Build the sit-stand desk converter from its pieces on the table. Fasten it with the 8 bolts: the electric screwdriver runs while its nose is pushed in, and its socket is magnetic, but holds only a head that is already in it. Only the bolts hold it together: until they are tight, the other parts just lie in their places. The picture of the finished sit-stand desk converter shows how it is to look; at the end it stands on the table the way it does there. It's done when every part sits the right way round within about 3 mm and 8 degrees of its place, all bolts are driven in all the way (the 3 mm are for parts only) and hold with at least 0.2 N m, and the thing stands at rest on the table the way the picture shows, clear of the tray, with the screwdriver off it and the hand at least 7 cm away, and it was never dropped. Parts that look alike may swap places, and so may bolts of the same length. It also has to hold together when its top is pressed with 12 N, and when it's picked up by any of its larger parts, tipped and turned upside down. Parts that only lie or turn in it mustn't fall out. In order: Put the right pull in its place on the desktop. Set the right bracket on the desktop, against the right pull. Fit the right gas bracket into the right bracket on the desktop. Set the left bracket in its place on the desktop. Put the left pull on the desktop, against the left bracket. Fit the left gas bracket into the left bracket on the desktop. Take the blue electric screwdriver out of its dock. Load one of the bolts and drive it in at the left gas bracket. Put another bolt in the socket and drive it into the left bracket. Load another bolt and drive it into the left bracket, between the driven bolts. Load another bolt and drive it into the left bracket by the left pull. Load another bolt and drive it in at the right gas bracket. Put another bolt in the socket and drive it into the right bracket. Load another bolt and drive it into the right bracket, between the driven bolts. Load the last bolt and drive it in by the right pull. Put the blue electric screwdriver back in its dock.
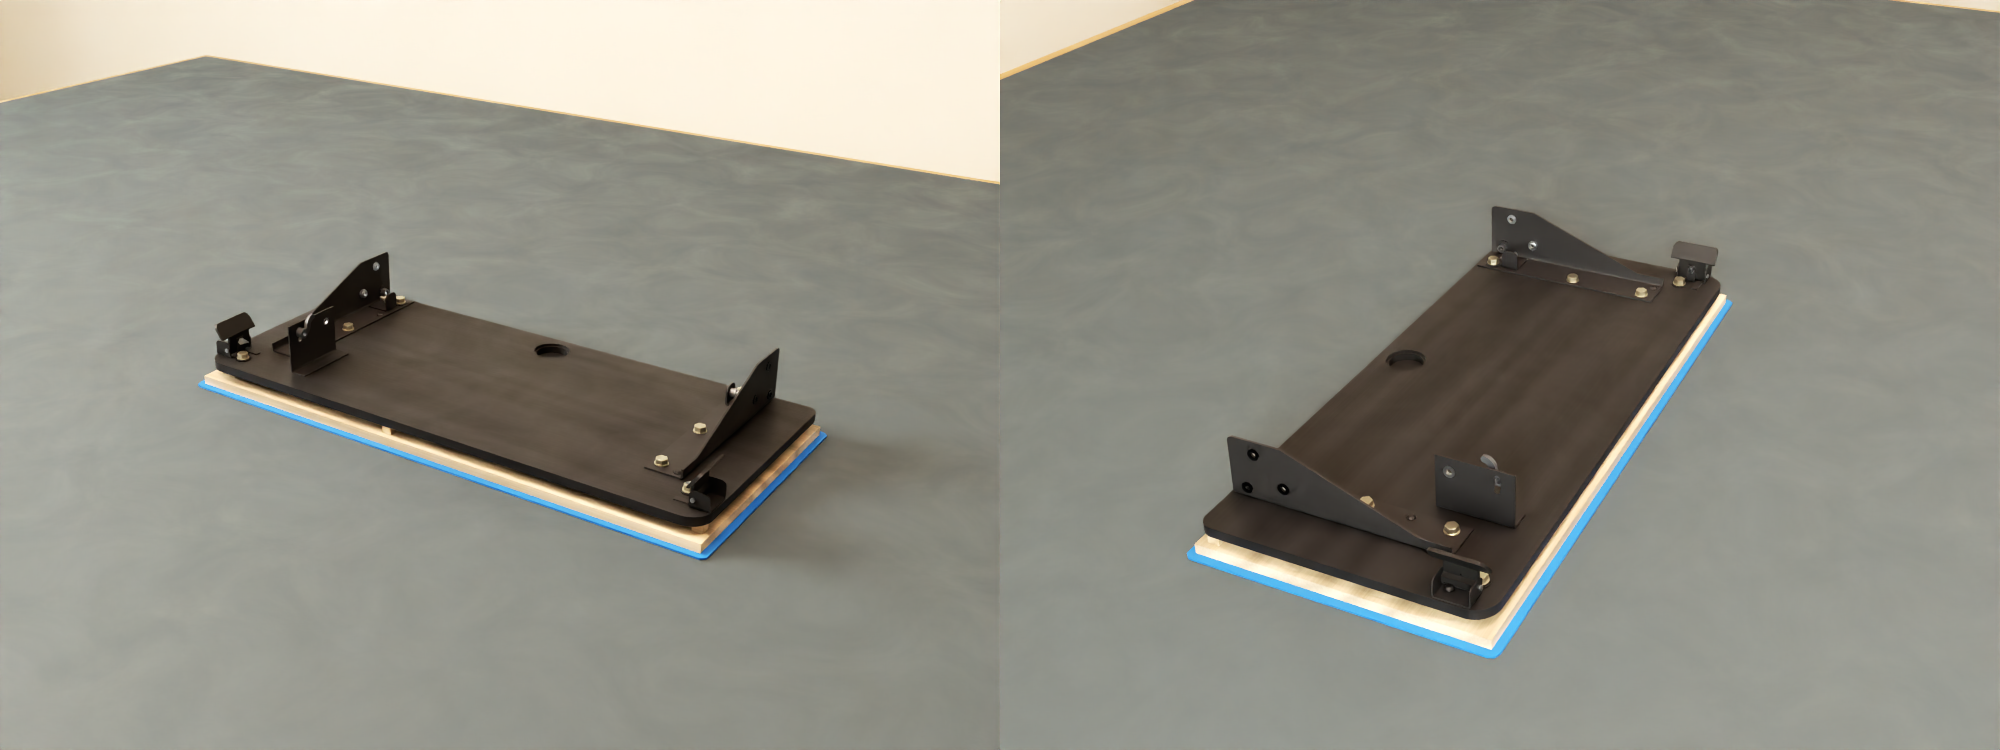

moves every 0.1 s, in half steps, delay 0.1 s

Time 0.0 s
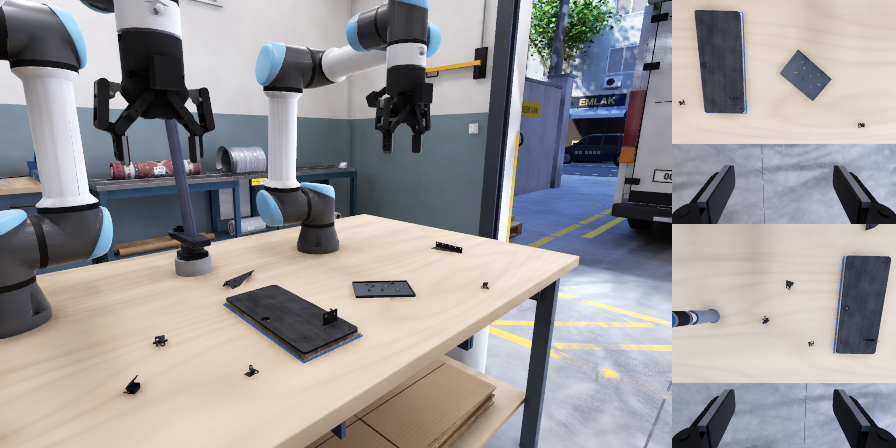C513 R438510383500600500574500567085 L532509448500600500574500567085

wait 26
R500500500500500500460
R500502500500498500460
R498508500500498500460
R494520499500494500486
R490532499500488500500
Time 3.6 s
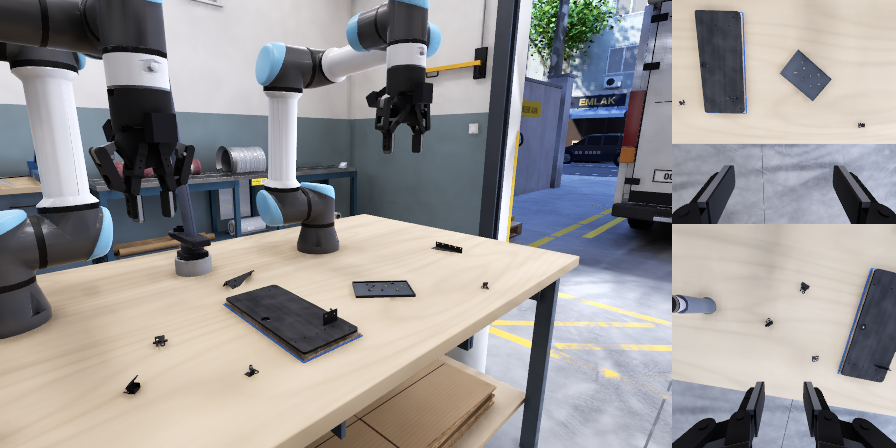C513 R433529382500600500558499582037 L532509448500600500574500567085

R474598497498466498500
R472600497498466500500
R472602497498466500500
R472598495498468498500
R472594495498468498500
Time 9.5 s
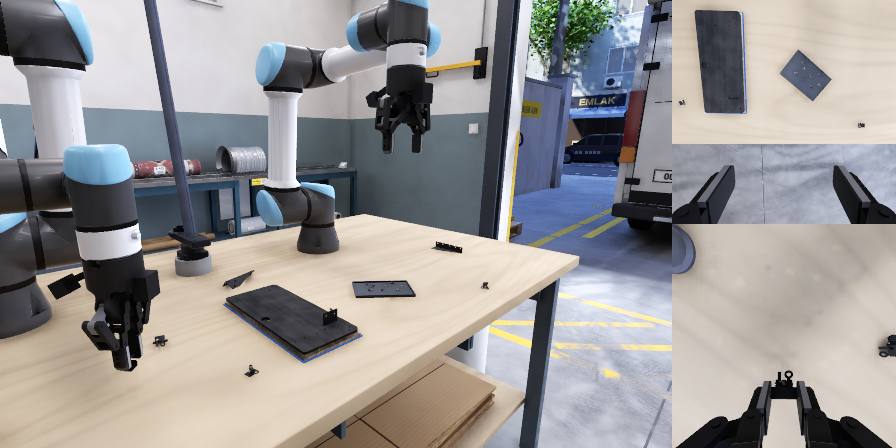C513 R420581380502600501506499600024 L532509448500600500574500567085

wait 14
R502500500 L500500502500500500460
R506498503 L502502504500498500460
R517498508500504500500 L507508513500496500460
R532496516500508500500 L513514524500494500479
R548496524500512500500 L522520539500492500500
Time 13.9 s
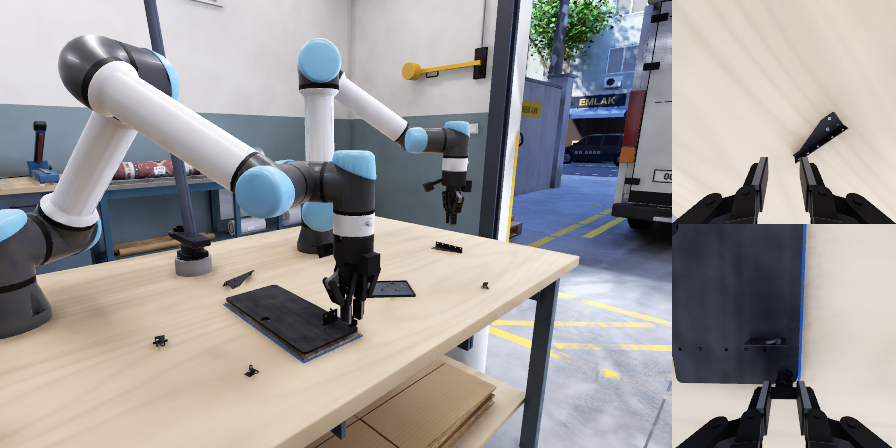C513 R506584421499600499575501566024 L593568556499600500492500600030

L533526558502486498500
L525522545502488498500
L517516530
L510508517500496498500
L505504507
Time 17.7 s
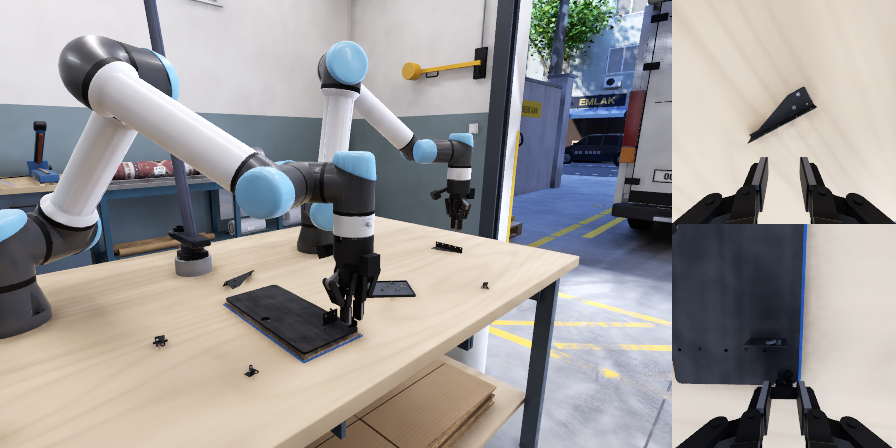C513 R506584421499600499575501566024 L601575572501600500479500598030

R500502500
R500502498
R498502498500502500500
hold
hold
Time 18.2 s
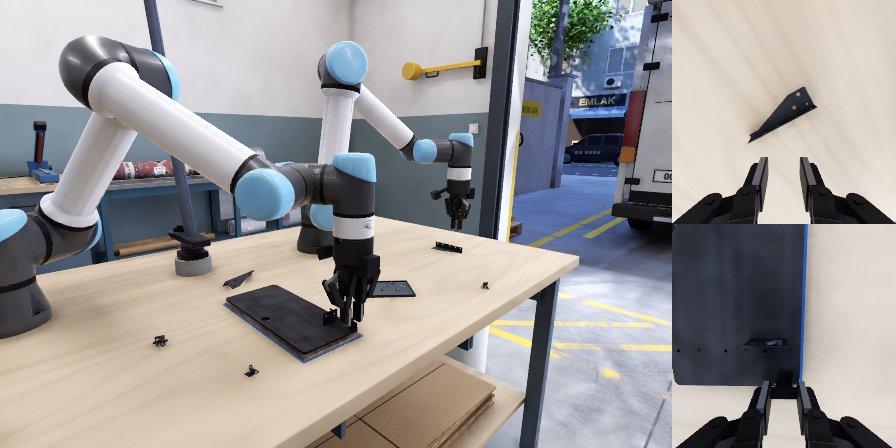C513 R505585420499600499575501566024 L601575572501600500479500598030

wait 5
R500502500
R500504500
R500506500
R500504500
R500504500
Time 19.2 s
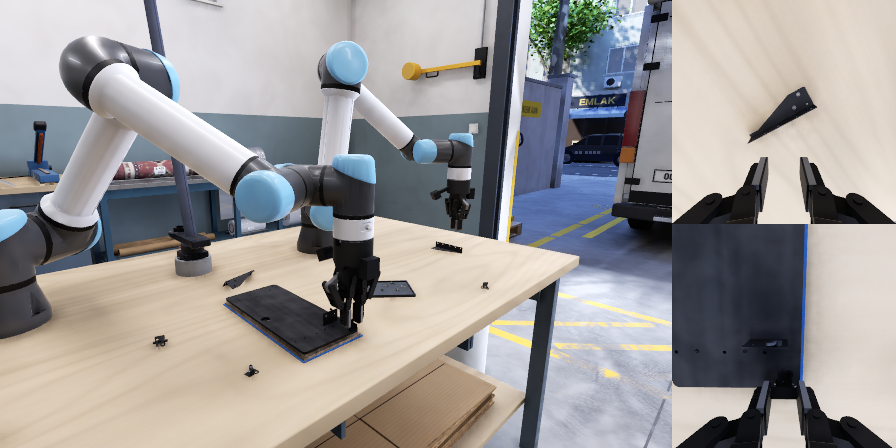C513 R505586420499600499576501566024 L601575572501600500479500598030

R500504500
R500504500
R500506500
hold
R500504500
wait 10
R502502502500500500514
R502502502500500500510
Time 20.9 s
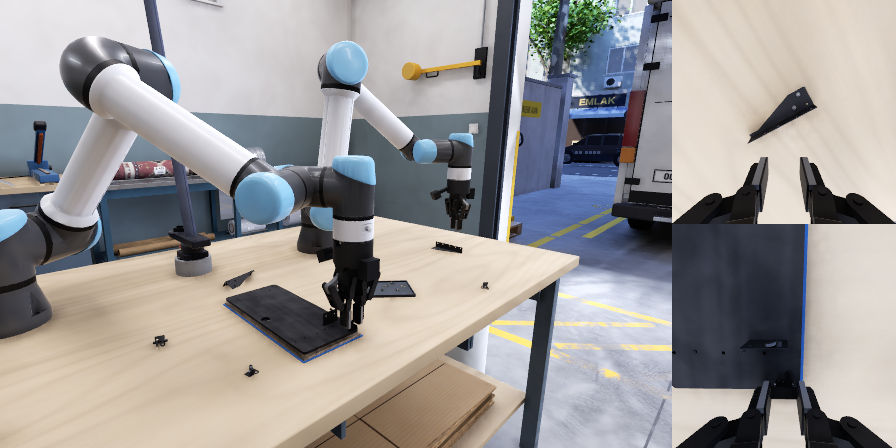C513 R505586421499600499575501566024 L601575572501600500479500598030

hold
hold
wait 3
R500498500
R500494500
R502486500
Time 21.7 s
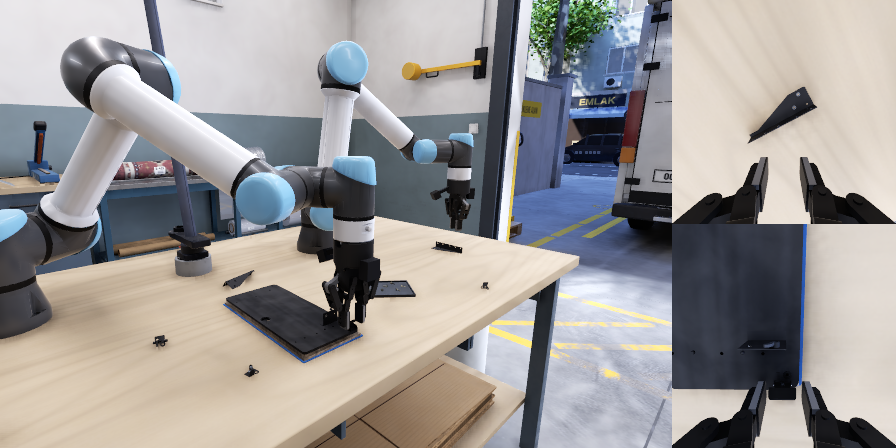C513 R506586421499600499575501566034 L601575572501600500479500598030

R502478500
R500472498
R498468498
R498474498
R498484500
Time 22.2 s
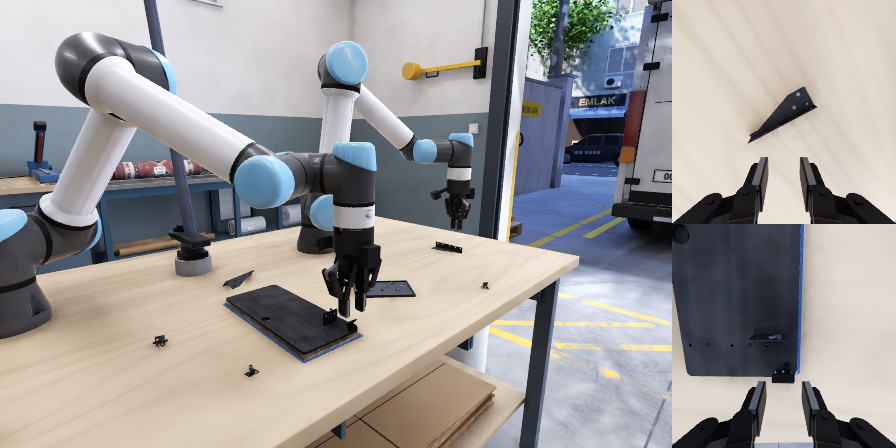C513 R506579421500600499575501566034 L601575572501600500479500598030

R500494500
R500498500
R500500500
hold
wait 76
L500500500500500500480
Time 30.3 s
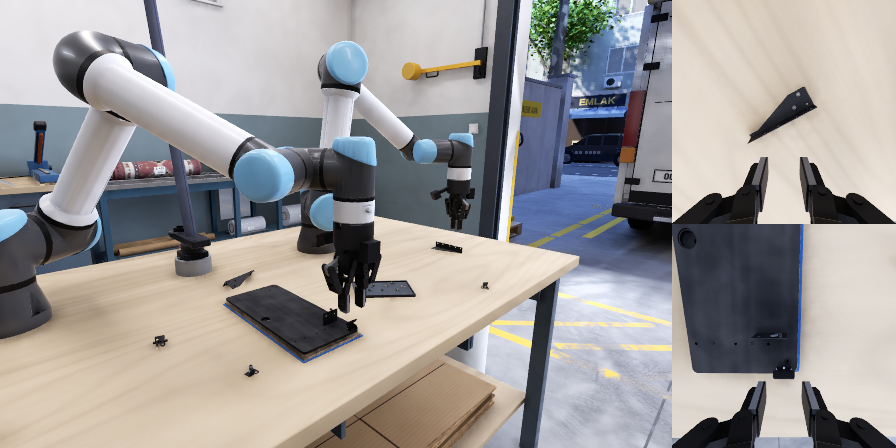C513 R506578420499600499575501566034 L601575572501600500479500598030

L498500500500502500500
L498500502500506502500
L496500504500514502500
L494502503500522500500
L489500505498534500500
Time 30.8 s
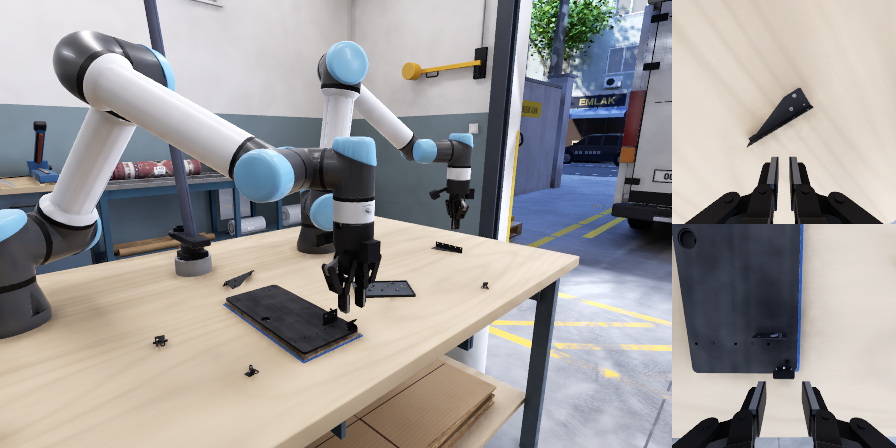C513 R506578420499600499575501566034 L600575572500600500487500599010

L485502508498546502500
L481504510498554502500
L479504510496560502500
L479500510496564502500
L479502510498562502500
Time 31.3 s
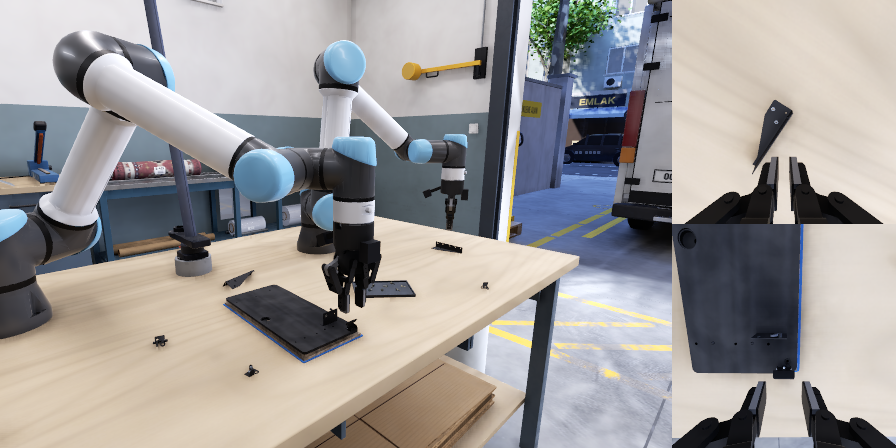C513 R506578420499600499575501566034 L596576574498600498534503594010

L481508508498556502500
L483512506498548502500
L487514507498538500500
L489516505498524500500
L492516501500514500500
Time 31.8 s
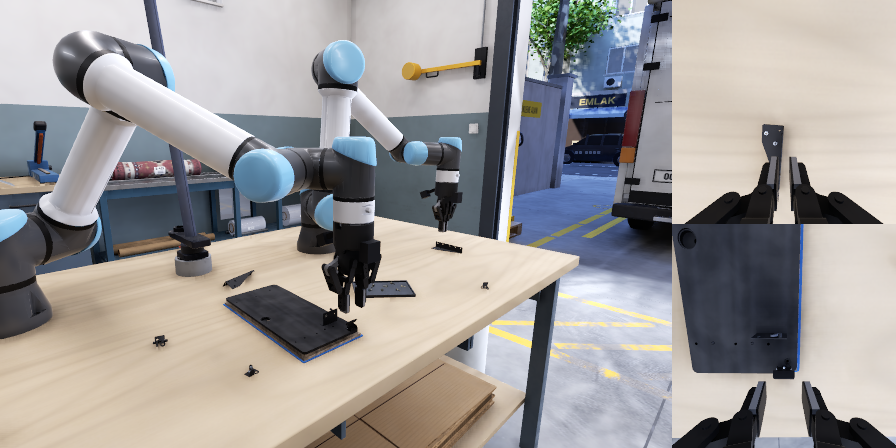C513 R506578420499600499575501566034 L591578576496600497572505569010

L496514500500508500500
L500508500
L500506500
hold
hold
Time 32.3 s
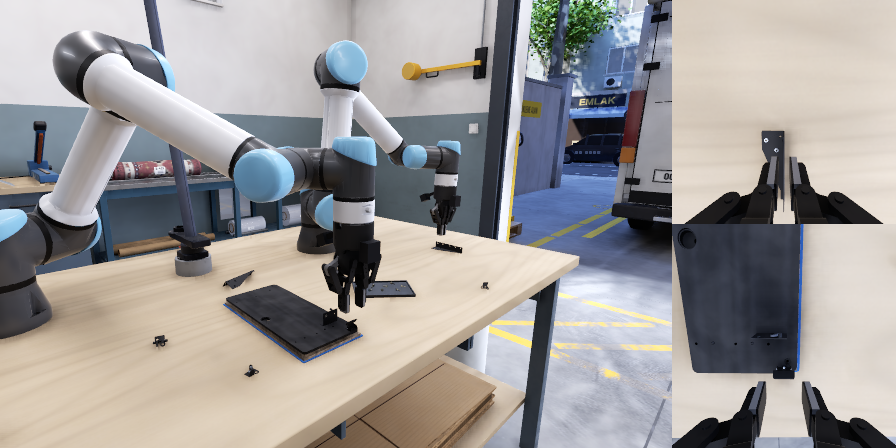C513 R506578420499600499575501566034 L591581576496600496576505565010

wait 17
L500502498
L500508498
L500516498
L500522500
L500526500
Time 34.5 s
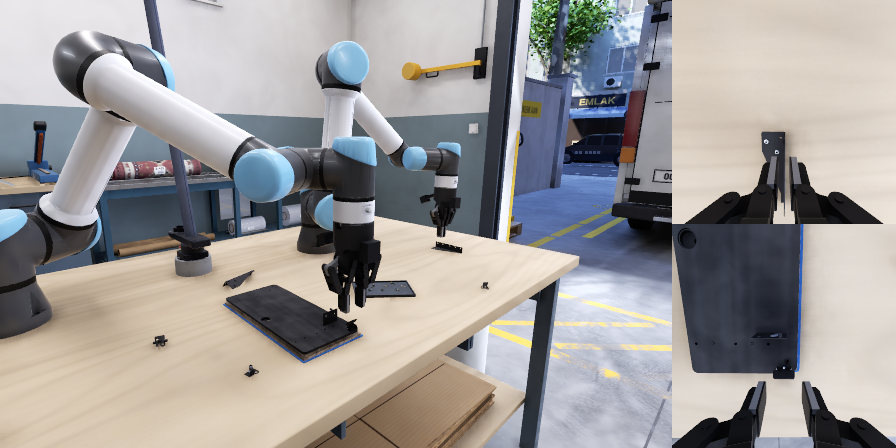C513 R506578420499600499575501566034 L591583576496600496576505565010

L500528498
L500524498
L500518498
L500510500
L500506500
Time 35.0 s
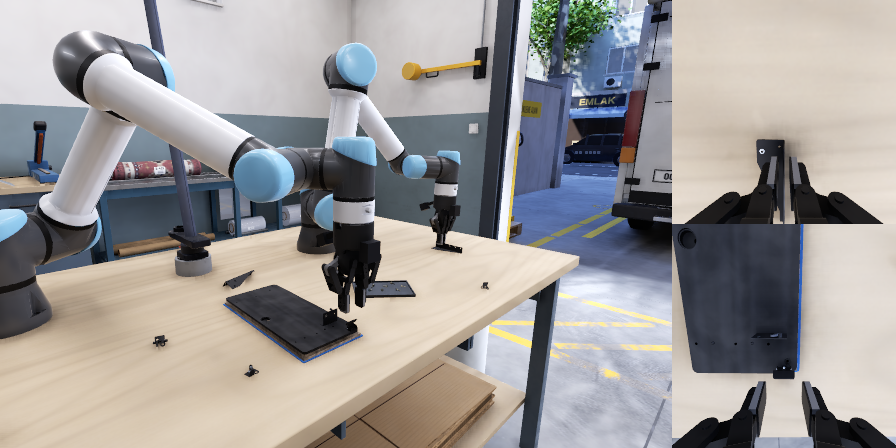C513 R506578420499600499575501566034 L591589576496600496576505565010

hold
hold
L500498500500500500490
hold
hold
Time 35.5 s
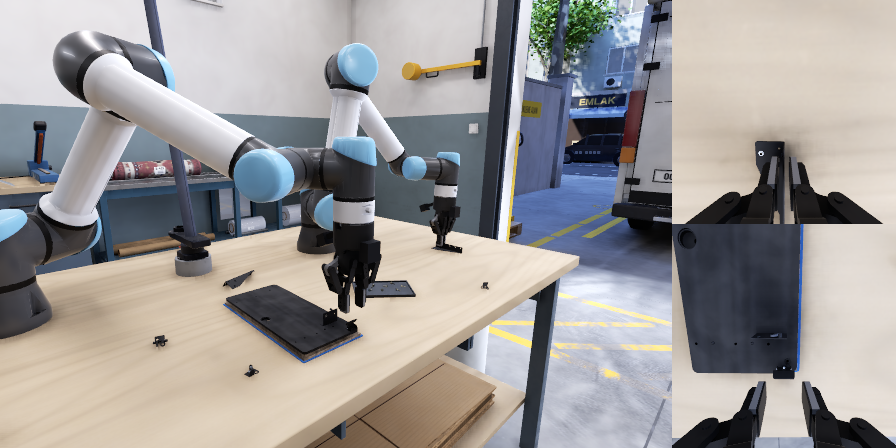C513 R506578420499600499575501566034 L591590576496600496576505565000

hold
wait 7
L500498500
L500494500
L498484500
L496472500
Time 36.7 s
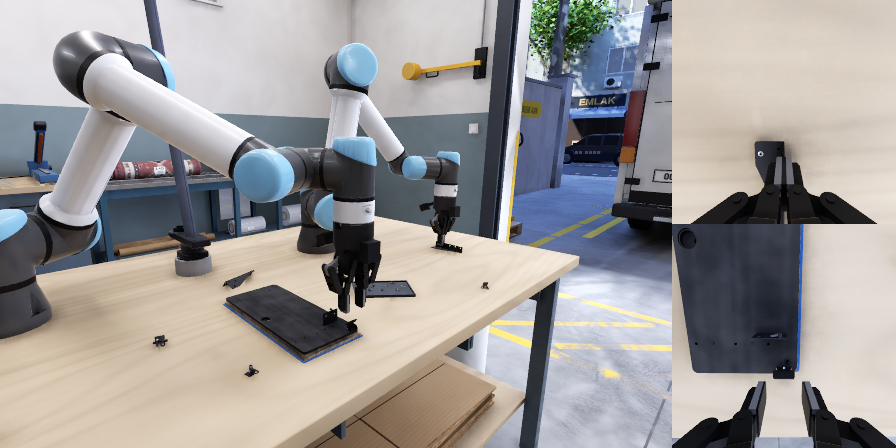C513 R506578420499600499575501566034 L591590576496600497576505565000

L498466500
L500464500
L502472500
L504484500
L502494500
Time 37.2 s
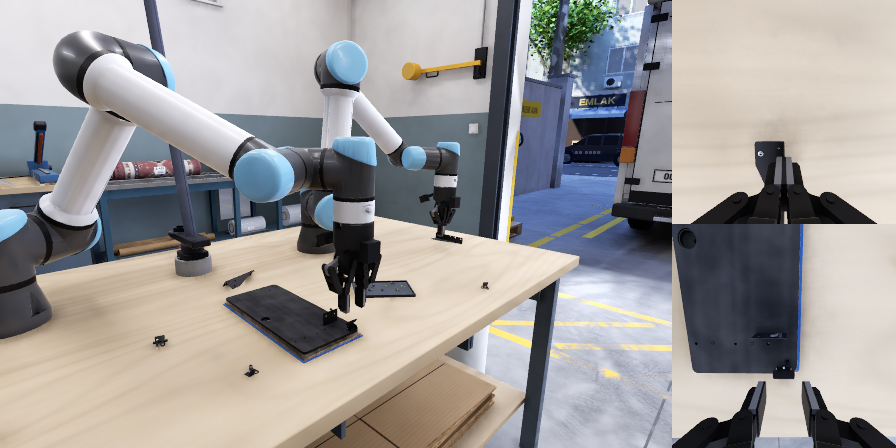C513 R506578420499600499575501566034 L590581576496600497576505565000

hold
hold
hold
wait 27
R500500500500500500476
R498498500500502500500 L498500496500500498500
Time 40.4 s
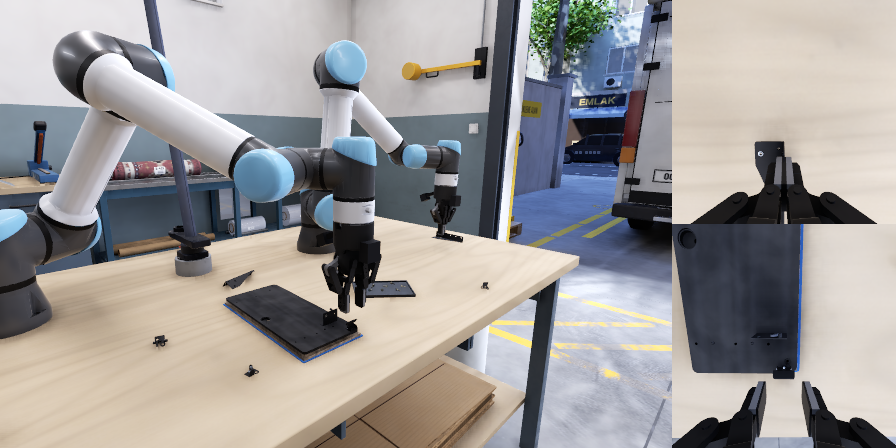C513 R506578420499600499575501566034 L590581576496600497576505565000

R498496500500506502500 L495498491502498498500
R496492500502514504500 L484498480504496496500
R492488499503522506500 L474498467505494493500
R490478497505536509500 L462494447507490489500
R489470495505548511500 L449492434508486487500
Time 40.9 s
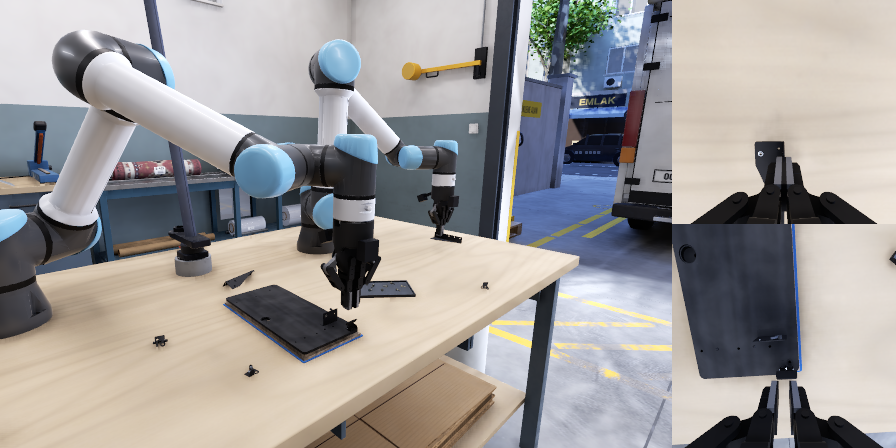C513 R504577420497600500582502558010 L587580571499600499574501567000

R487466494506556515500 L441492422508484483500
R487464494508558517500 L437496418504482482500
R487464494508560517500 L437496418502482482500
R487464494506562517500 L437494418498484480500
R486466496508560517500 L439492418496484479500
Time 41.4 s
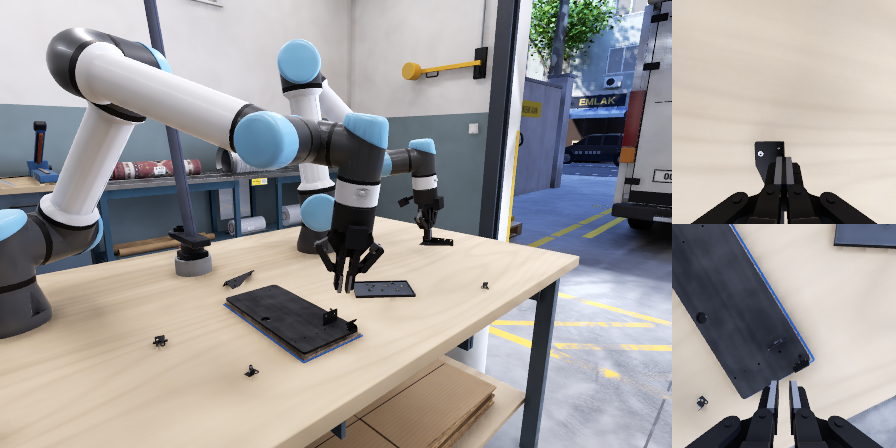C513 R501567419487599511599512510010 L572579551515599506561486578000

R486466498508560515500 L439488416492484479500
R484464498508562517500 L442488415490484479500
R484462498508562517500 L441490417486484480500
R486462496508560515500 L441492417484484482500
R487462494506560515500 L442490415480484482500
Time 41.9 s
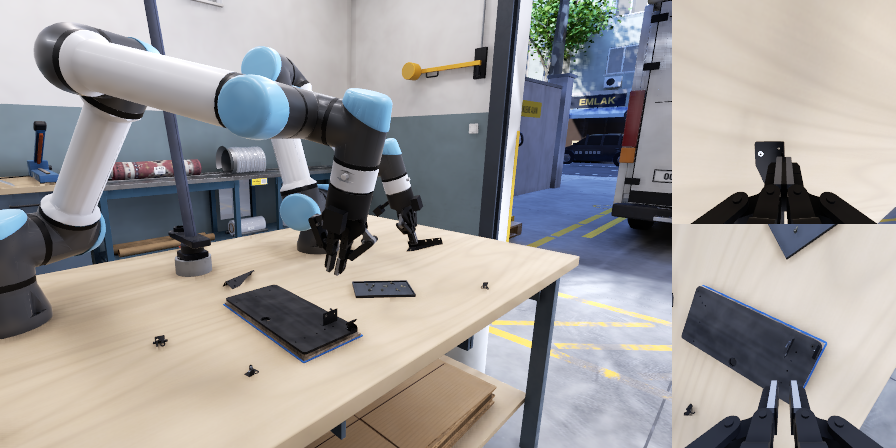C513 R497558418483595526585528455010 L555576528534594504544480587000

R486470498506554515500 L441492417478486481500
R488480501507548513500 L438494414476486483500
R490494503505536511500 L438496414474486485500
R491504507503524506500 L440494410471488487500
R495508507504514502500 L440492408467490488500
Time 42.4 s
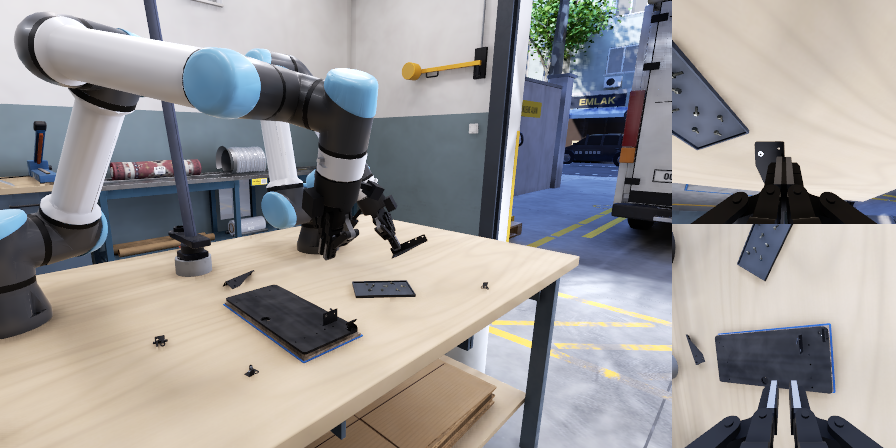C513 R493551418487592538551539424010 L538574504551586492528492596000

R495512505502506502500 L440492408465490492500
R498512504 L442492413464490494500
R500508502 L442490413462490496500
L438492412460492497500
L434494410460492501500
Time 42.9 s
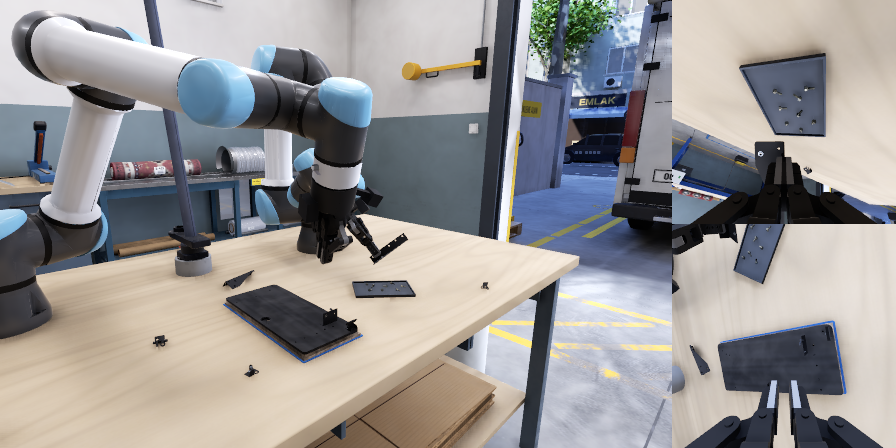C513 R492554420488591540545541421010 L521571480560576472517522596000

L434498410459494505500
L438498408457494507500
L438496408457496509500
L438492410456496511500
L436490412454498515500
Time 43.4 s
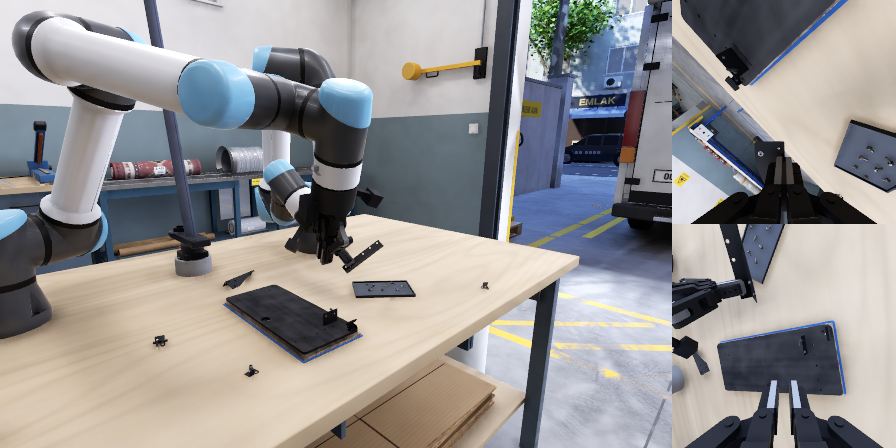C513 R492554420488591540545541421010 L503569456559563450508557582000

L438488414455500519500
L442490415457500521500
L443492419461502522500
L454496432468502518500
L466498448476502515500
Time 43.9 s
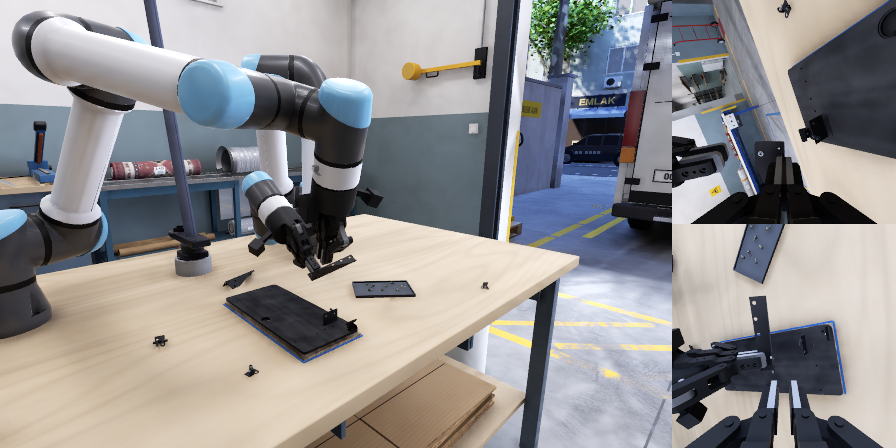C513 R492554420488591540545541421010 L486566433551549429493584554000

L480498465483502510500
L490498483491502505500
L497500494496502502500
hold
hold
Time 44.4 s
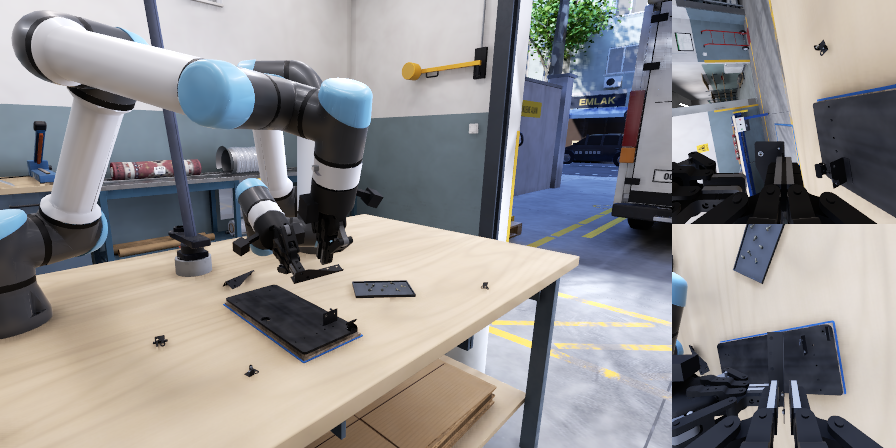C513 R492554420488591540545541421010 L480565426546543422486590542000

hold
hold
L500500498
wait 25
R500502502
R502504502
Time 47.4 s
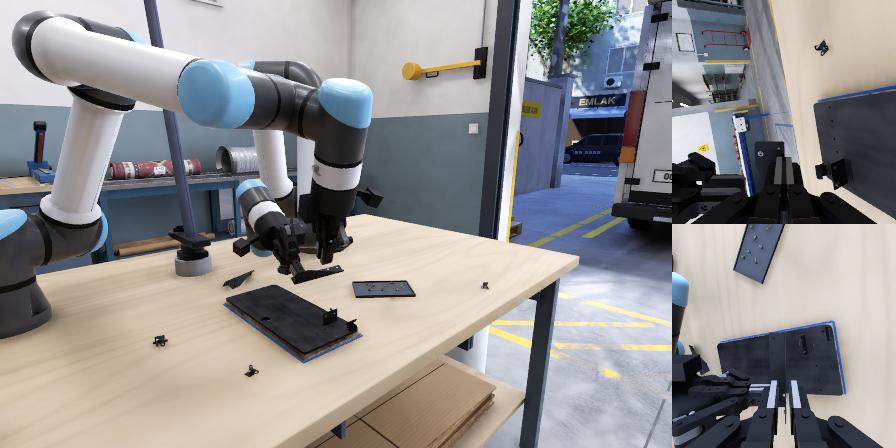C513 R492554420488591540545541421010 L480565425546543422486590542000

R499508506
R497514508
R497518510
R497522510
R497524510
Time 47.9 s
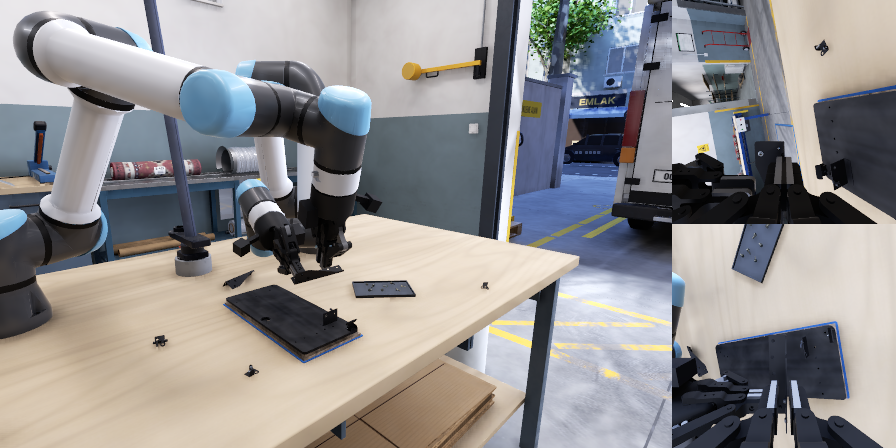C513 R492557421488591540545541421010 L480565425546543422486590542000

R497522508500500498500
R499516506
R500510504
R498506504
hold
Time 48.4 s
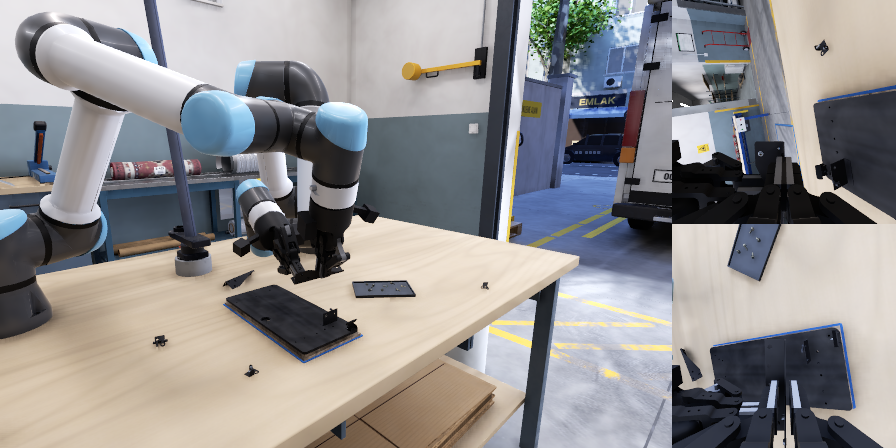C513 R492562423488591540546541421010 L480565425546543422486590542000

R500502502
R500502500500500500490
hold
hold
hold
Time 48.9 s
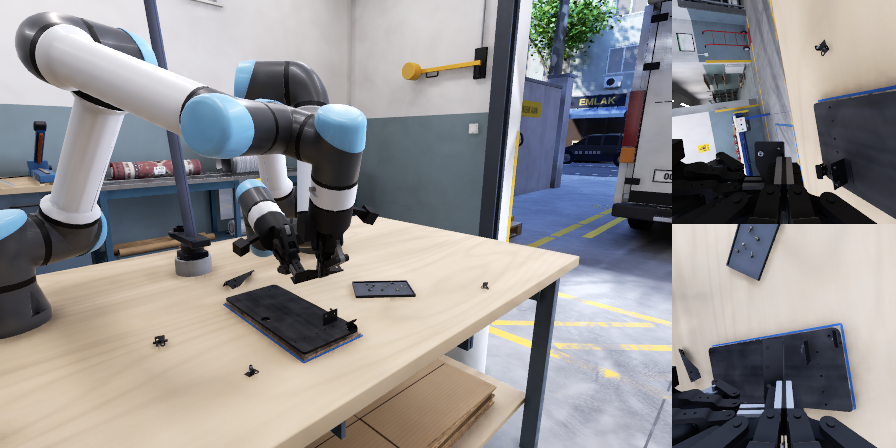C513 R491562423488591540546541421000 L480565425546543422487590541000

hold
hold
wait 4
L502500500500500500514
L502500500500500500503
hold
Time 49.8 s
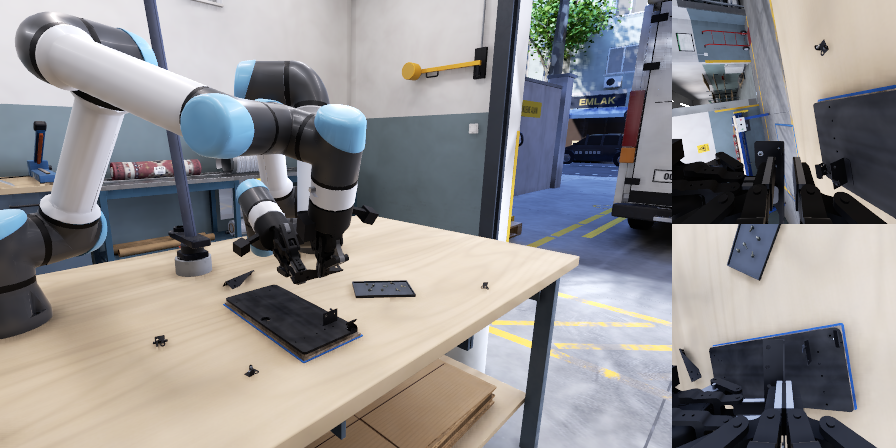C513 R491562423488591540546541421000 L480565425546543422486590542019

hold
hold
L498498502
L498496504
L493492511
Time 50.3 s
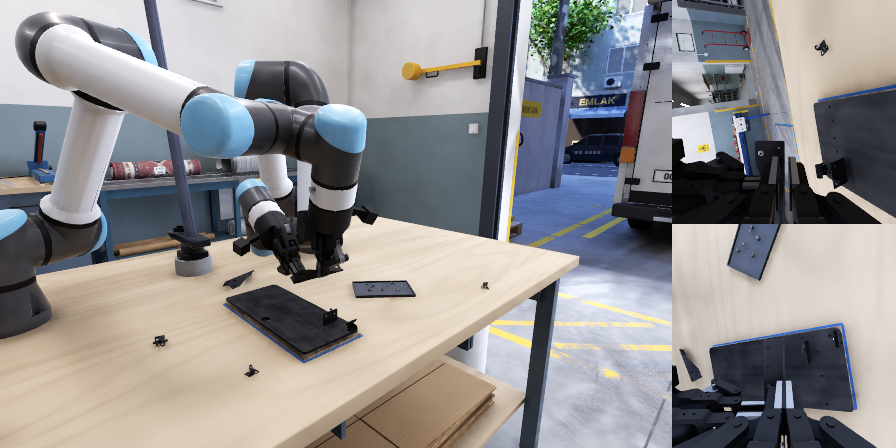C513 R491562423488591540546541421000 L480565426546543422487590542008

L488488519
L483486524
L483486524
L488490519
L493492511
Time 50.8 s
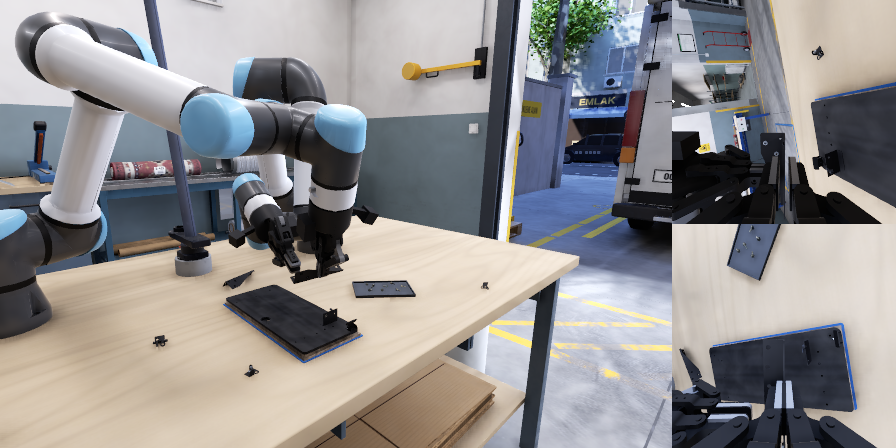C513 R491562423488591540546541421000 L476562431546543422487590541008

L497498506
L500500502
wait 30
L500498502
L500496504
L501494510502500500500
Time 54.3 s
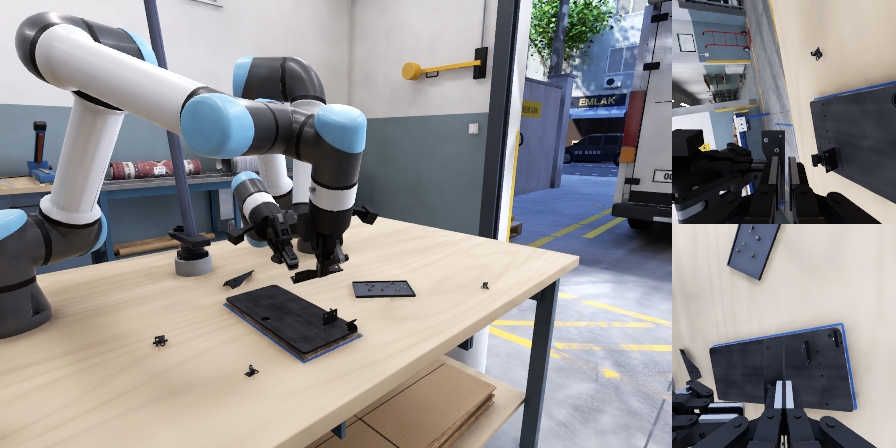C513 R491562423488591540546541421000 L476561432546543422486590542008

L502494516504500498522
R500500500498500500500 L513496524509500495500
R502504498496498500500 L527498529517502492500
R501510492489494495500 L549498532526504487500
R500518486481492492500 L570502535532504484500
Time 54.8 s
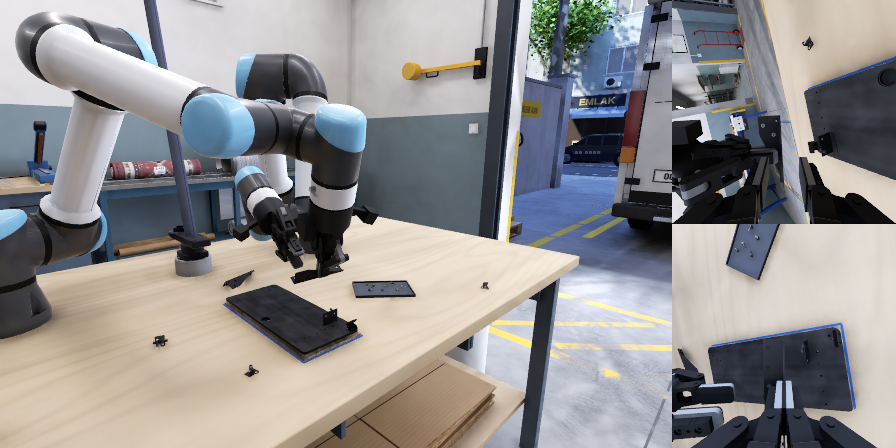C513 R492563423488591539546540421000 L479560437547547425490587548030

R498528480473488489500 L587506532538504484500
R497540473465484486500 L593510531542506485500
R497546473464482484500 L599512532544508485500
R497546475464482484500 L602514536544508489500
R496544479471488487500 L600512536543508493500
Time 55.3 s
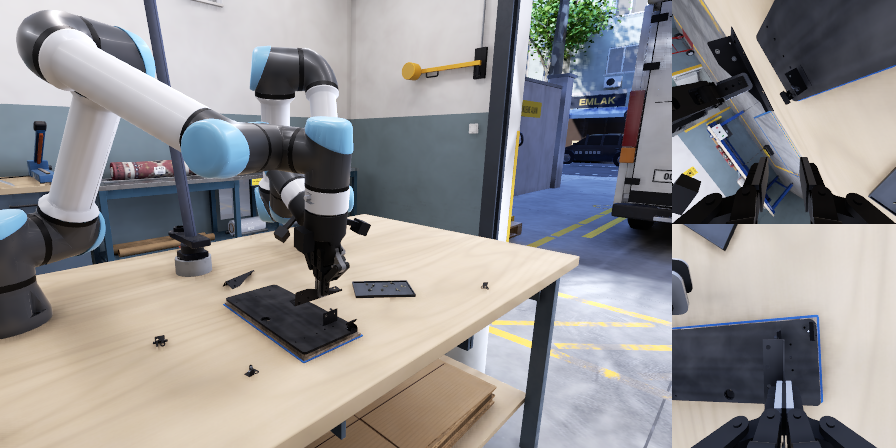C513 R491571418495599514559514421000 L502562446552563442506565575030

R497542488481492492500 L600510536543510495500
R499538494490494497500 L598512536540512499500
R500532496494498497500 L599514534538512500500
R500524498 L599510532538512504500
R500518500500500500500 L597508532538514506500
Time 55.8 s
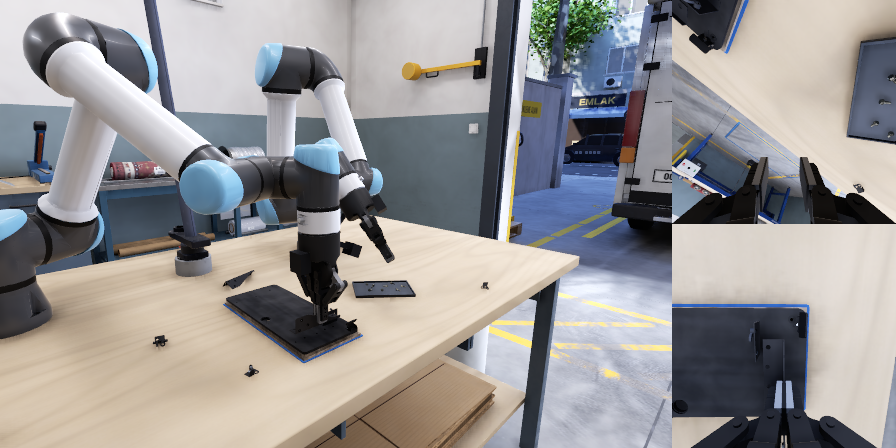C513 R491582414502600499565498424000 L530566456549579463517532593030

R500512500 L597508534533516510500
R500506500 L598510536529514511500
R500502500 L602512536529514513500
L598512536526516515500
L601512534524518519500
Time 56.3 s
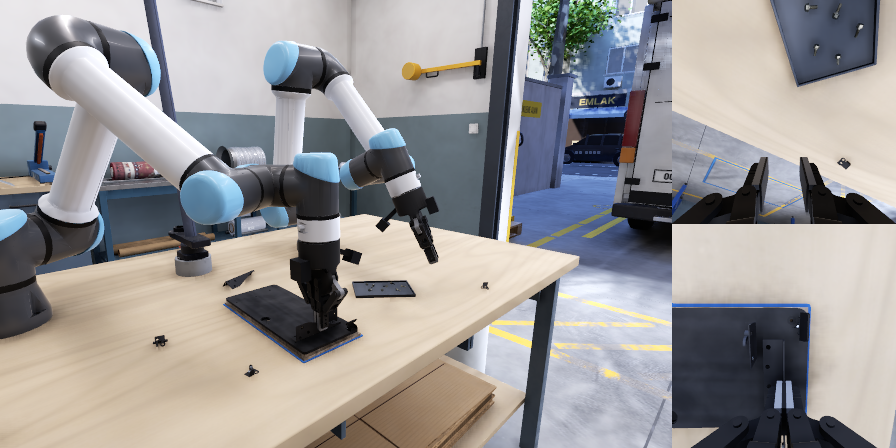C513 R491585414502600499565498424000 L557569465536592484529506595030

L601512528520516518500
L602514526516516520500
L599512528514516522500
L591510529510516521500
L583510528508514521500
